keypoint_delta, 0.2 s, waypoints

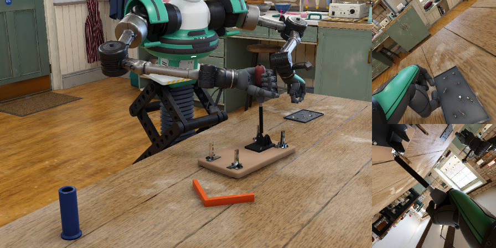R 277 368 1456, 85 3 -53, 51 19 84, 0, tips 35 63 103, 20 37 69, 5 35 70, -9 30 67, -21 29 65. L 443 548 1944, 6 100 -5, -62 0 -78, 4, tips 17 -33 106, 18 -61 108, 6 -43 74, -10 -40 66, -22 -39 60. Base. Camera 594, 0 31 95, 100 1 0

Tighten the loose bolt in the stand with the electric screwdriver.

R507516495491512489493513487t499502499i500507487m500508487r499510483l500510482 L500500500497500497503500504t500500500i501501500m500500500r500500499l500500500 B500500500
